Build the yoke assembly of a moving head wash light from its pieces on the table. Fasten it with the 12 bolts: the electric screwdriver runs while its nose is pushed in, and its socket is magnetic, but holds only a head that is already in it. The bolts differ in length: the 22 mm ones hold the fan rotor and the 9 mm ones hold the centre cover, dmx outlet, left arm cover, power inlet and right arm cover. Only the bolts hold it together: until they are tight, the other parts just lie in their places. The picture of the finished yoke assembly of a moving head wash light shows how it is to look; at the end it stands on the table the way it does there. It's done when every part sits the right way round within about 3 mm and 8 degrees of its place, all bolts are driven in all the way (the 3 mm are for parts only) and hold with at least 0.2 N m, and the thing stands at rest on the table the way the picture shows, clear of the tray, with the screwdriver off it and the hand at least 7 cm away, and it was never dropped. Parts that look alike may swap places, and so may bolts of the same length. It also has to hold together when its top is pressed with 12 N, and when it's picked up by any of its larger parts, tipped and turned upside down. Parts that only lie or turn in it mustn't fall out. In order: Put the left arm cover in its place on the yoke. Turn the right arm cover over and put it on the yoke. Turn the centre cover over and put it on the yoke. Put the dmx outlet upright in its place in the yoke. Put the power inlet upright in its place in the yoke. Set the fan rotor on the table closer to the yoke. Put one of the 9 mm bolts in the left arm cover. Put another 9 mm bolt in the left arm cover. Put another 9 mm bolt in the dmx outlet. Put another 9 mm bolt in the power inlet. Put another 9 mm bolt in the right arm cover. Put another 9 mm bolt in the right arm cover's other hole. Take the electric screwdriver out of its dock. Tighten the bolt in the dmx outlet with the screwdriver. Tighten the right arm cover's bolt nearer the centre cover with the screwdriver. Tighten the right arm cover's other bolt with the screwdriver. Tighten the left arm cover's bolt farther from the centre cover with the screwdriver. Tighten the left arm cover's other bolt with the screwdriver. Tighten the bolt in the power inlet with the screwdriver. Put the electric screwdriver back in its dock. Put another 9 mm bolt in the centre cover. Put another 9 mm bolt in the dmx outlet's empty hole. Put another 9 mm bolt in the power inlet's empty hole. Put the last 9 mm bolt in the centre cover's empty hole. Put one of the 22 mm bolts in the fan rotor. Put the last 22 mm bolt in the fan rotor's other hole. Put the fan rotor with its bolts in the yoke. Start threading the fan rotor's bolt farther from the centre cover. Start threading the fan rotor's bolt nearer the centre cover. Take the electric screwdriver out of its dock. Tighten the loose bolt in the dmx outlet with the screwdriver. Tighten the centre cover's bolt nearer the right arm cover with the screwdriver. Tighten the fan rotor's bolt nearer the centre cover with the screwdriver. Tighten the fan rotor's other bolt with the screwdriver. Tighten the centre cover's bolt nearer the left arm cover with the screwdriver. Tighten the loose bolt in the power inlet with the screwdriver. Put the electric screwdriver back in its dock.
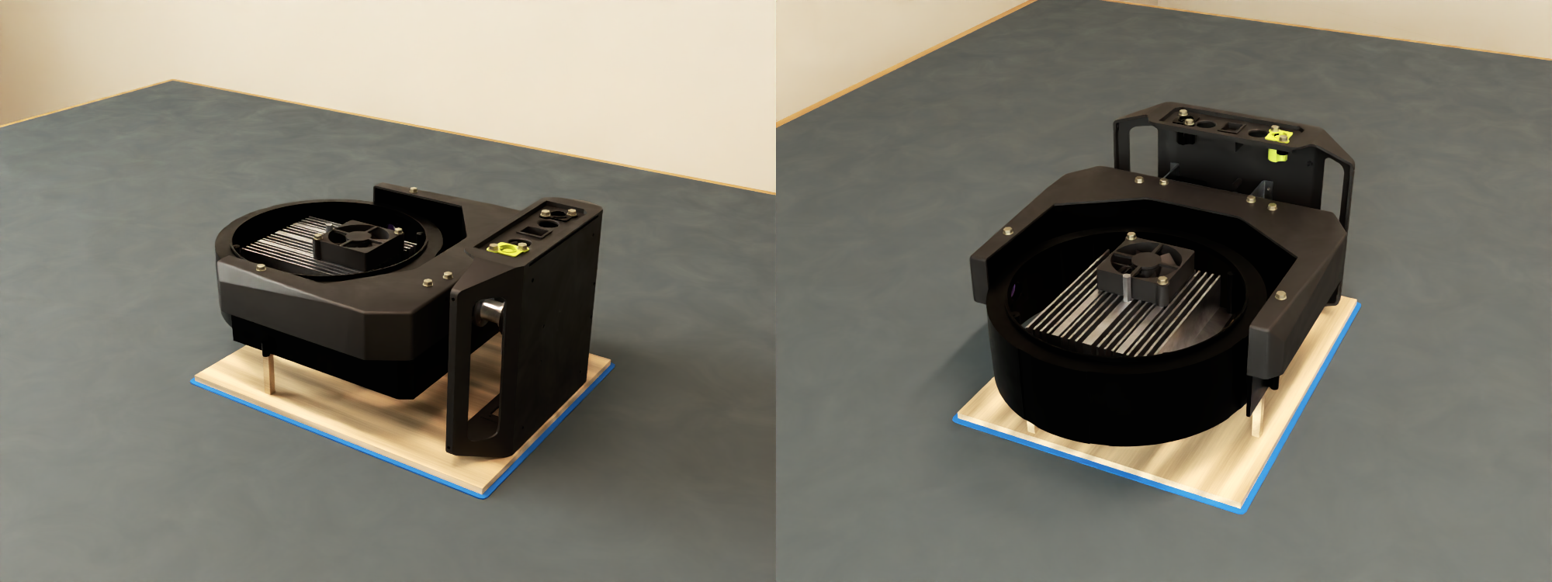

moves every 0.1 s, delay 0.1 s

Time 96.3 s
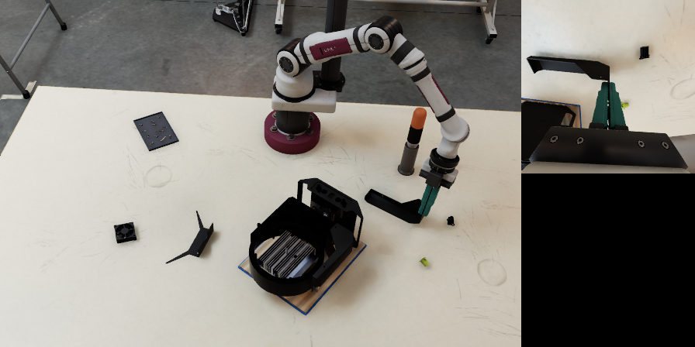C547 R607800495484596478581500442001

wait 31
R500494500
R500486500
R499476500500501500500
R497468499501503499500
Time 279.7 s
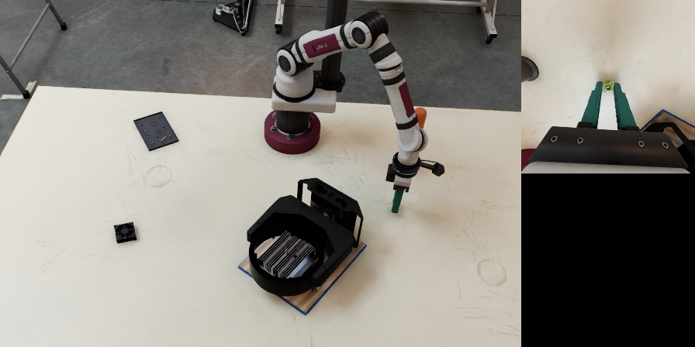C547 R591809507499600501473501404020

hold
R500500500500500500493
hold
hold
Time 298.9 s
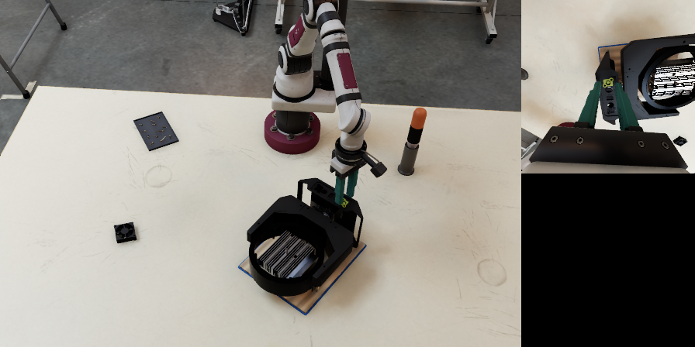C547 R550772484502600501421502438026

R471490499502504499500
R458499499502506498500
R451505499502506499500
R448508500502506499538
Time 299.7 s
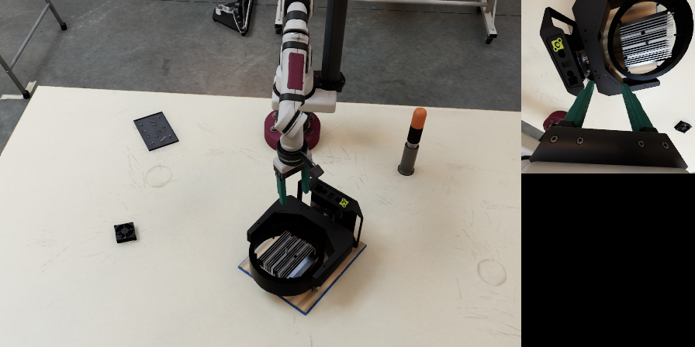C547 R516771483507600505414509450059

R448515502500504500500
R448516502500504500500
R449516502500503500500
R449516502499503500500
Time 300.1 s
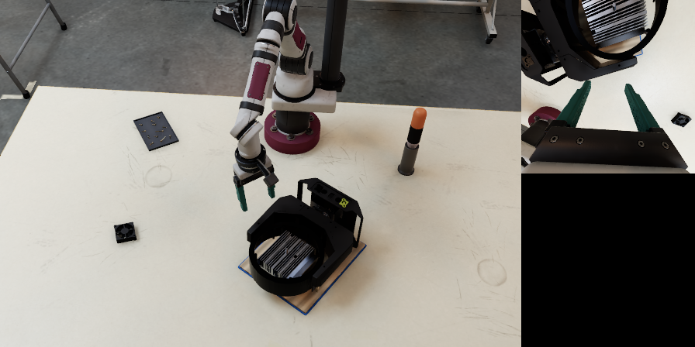C547 R497776484509599506412511454064

R448517503498503501500
R448517503498503501500
R448517503498502500500
R448517503497502500500
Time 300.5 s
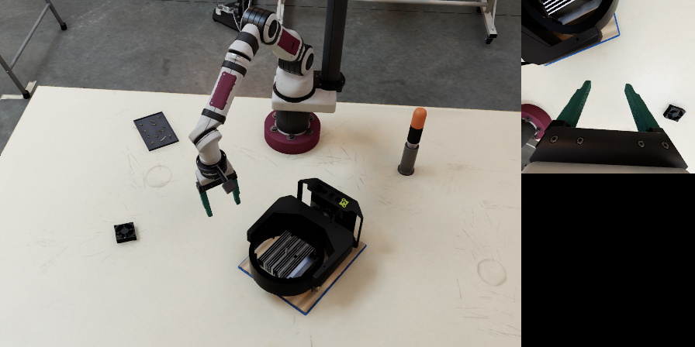C547 R476783485511599504410511458064

R448517503496503501500
R448517503496504501500
R448517503495504501500
R449517503494504502500
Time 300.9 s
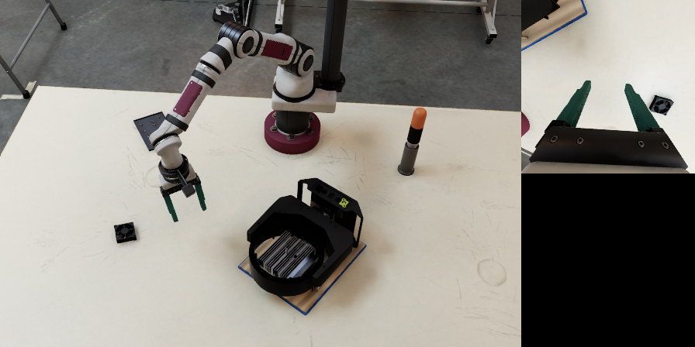C547 R454790486512599499408511462064

R449516504494504502500
R448515505493504502500
R447515505492505502500
R448514504491506503500
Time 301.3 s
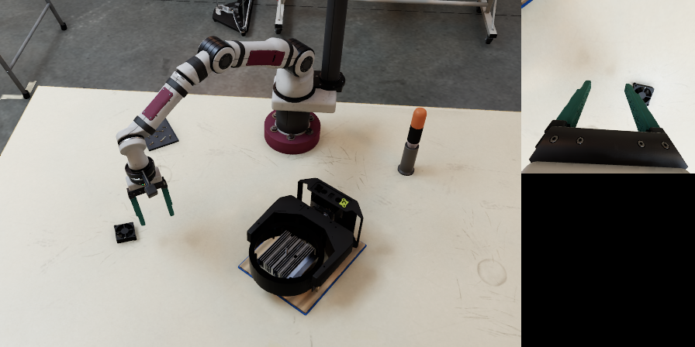C547 R430797488512599490406508467064

R453514503491506503500
R462514502492505503500
R479515499
R493513497
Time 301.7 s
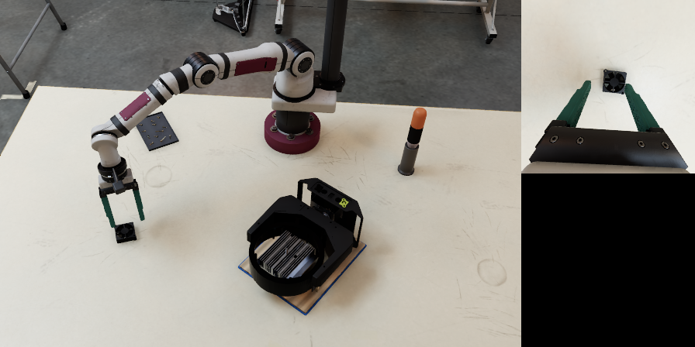C547 R412802490509597479404503473064

R499508497
hold
R499501499
hold
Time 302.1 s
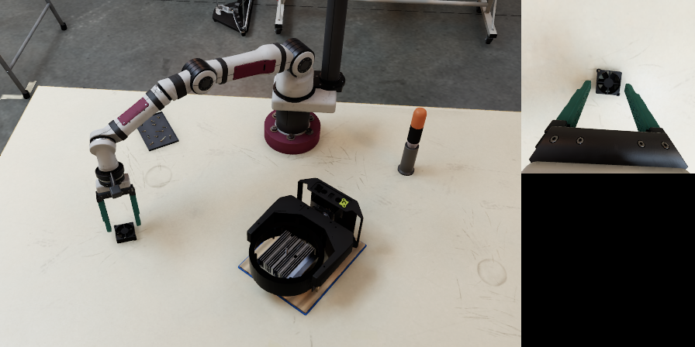C547 R409806489507597476403501474064

hold
R500500500
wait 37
R500503499
R501507498
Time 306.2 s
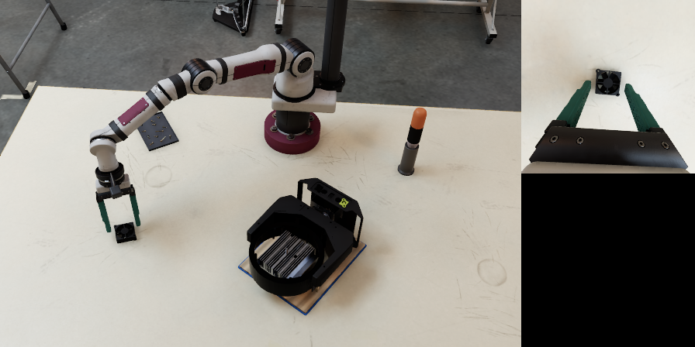C547 R409807489507597476403501474064

R501509497
R501509497
R501507498
R500505499
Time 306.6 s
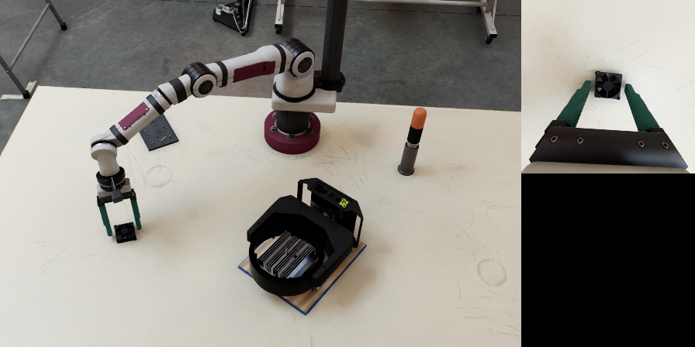C547 R410810488507597476403501474064

hold
R500502500
R500501500500501500460
R500500500500501500460
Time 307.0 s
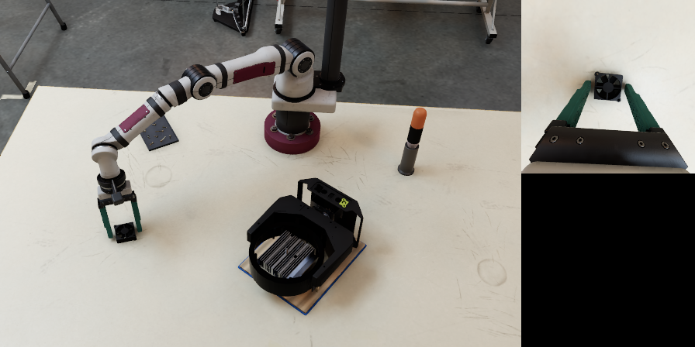C547 R410811488507597476403501474064

R500499500500500500460
R500500500500500500460
R500500500500500500490
R500500500500500500490
R500500500500500500490
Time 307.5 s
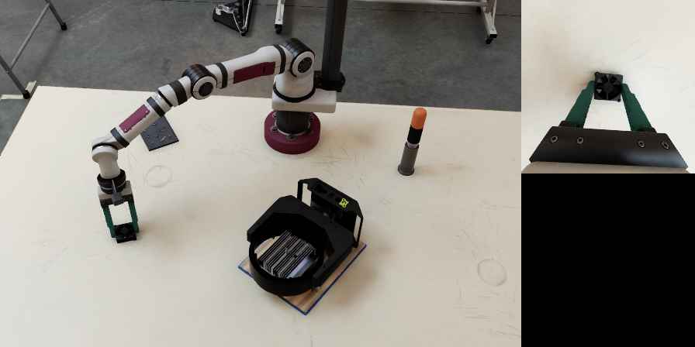C547 R410811488507597476403501475049

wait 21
R500497500
R500490500
R504484501500498500500
R514481502500493499500
R527482505501487498500
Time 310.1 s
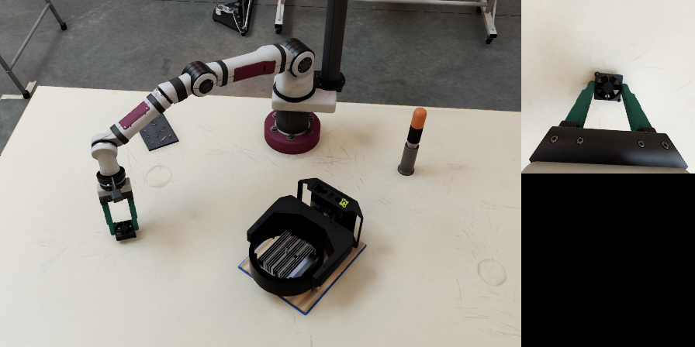C547 R410809488507597476403501475049

R540486509502480498500
R550491513503475498500
R554495515503473498500
R554497515502472498500
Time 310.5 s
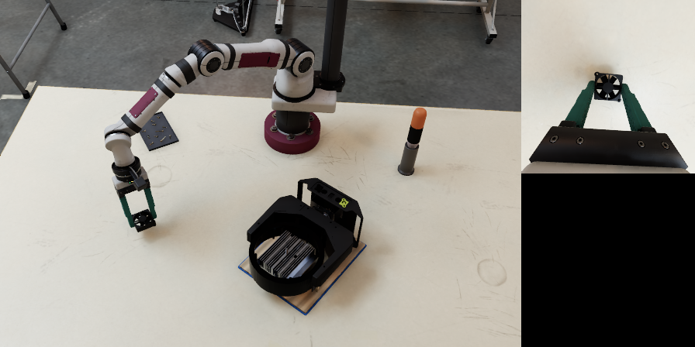C547 R425802491513597480413502450049

R554498515501472498500
R554499514501472498500
R553500514501473499500
R553501514500473499500
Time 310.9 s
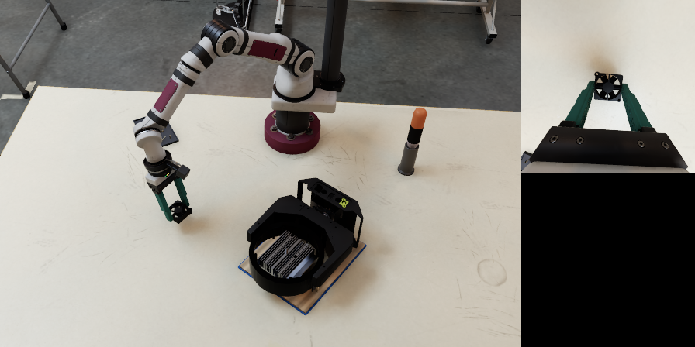C547 R448801497520597488440503420049

R553502514500472499500
R552503515500472499500
R551504515500473499500
R547506514499475498500
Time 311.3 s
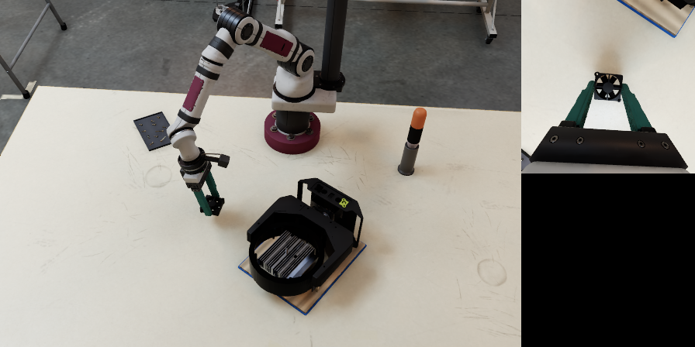C547 R467801502523597495471502404049

R538510511499479498500
R527514507500485499500
R513516503
R504515501500498499500
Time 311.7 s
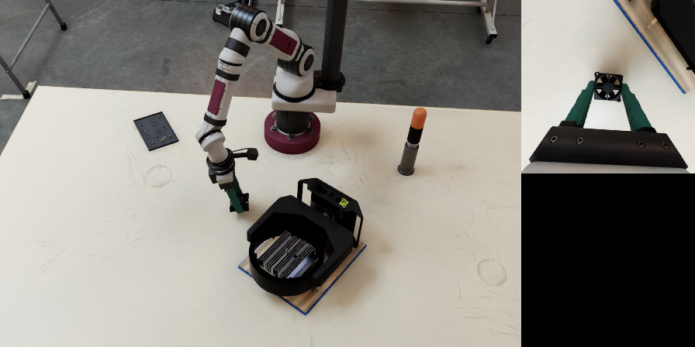C547 R487806507524597502506501400049

R500512500
R500508500
hold
R500501500
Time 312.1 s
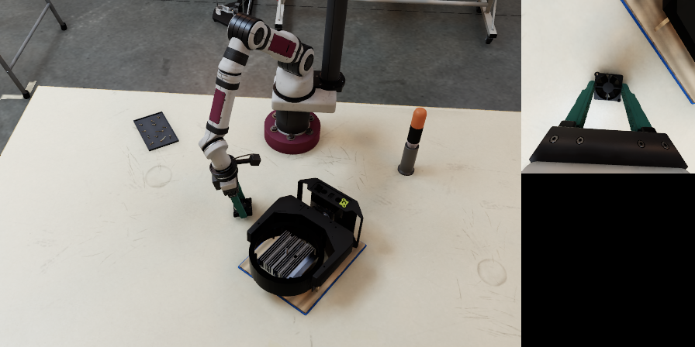C547 R488811507525597503508501400049

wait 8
R500500500500500500514
hold
R500500500500500500515
hold
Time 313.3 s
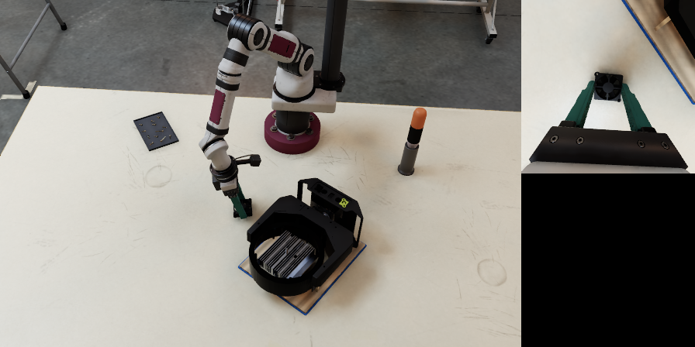C547 R488811507525597503508501400053

hold
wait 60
R499498500
R498492500
R496485500
